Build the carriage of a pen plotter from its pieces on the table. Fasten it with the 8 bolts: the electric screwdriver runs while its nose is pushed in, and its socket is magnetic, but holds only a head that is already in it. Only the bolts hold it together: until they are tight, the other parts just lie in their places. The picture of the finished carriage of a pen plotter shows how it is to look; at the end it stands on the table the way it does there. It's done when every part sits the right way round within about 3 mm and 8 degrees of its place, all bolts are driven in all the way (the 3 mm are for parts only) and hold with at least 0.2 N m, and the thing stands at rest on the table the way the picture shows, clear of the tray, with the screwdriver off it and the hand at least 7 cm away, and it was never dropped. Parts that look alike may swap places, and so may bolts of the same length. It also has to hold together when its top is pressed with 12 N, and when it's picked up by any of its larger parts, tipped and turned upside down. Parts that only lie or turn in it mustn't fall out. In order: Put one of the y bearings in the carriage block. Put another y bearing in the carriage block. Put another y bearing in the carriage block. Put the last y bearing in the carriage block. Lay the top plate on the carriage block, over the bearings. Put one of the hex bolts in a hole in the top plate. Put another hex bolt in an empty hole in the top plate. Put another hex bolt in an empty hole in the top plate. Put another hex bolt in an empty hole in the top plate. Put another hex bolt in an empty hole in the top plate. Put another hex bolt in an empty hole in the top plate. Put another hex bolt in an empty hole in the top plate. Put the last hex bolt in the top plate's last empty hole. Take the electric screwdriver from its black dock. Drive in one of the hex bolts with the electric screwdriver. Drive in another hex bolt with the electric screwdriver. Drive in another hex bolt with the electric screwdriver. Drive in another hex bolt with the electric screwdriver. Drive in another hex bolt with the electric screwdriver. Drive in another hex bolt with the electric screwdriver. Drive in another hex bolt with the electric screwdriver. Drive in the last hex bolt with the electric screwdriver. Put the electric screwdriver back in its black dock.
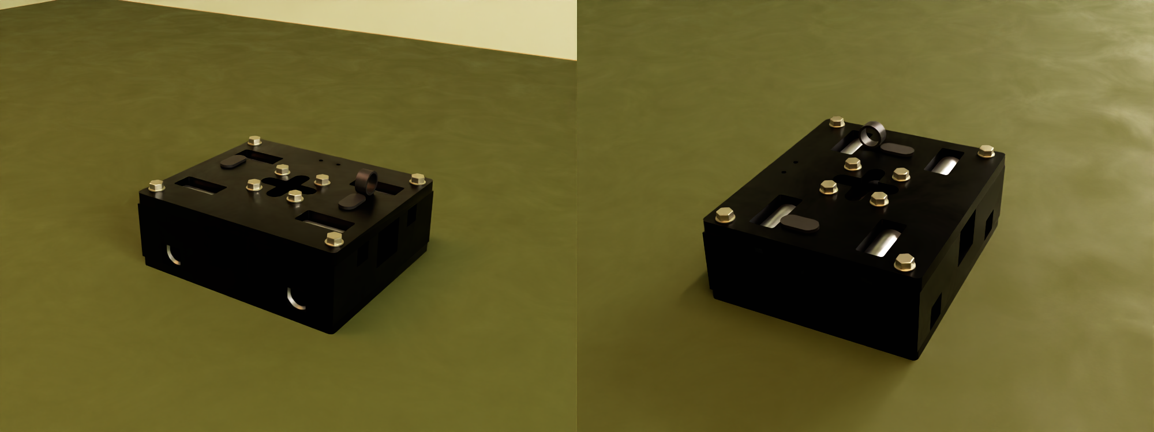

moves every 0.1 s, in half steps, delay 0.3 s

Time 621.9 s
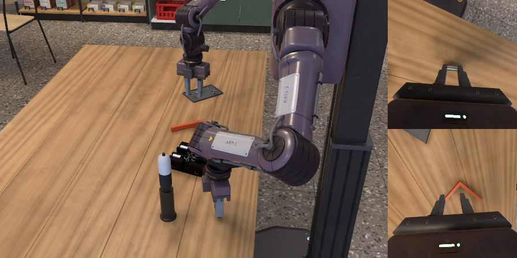C532 R494694613500600500591500458037e539594663 L512721488500600500511500401026e544627424

L499468506500518500500
L499456516500532498500e471504509
L495452529499546496500e447506520
L493454540499554494500e432506529
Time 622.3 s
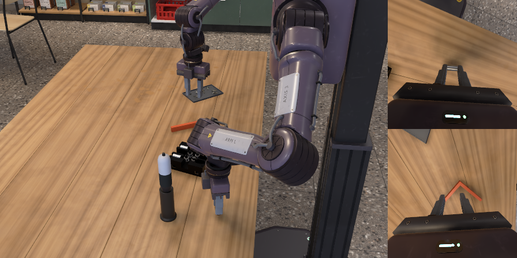C532 R494694613500600500591500458037e539594663 L512718489500600500507500400026e543626424

L492464542499552494500e421496533
L492474542499548496500e412480533
L490476547499550496500e406470540
L488474553501556494500e402466553
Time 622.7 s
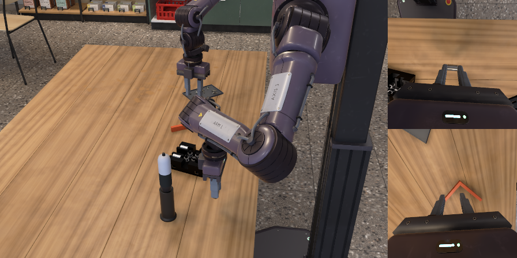C532 R494693613500600500591500458037e539594663 L511708496503600499472500404026e534626427

L484476558501562494500e406468562
L485480564501564494500e417472570
L486484566503564493500e426470575
L488488567505564493500e431462578
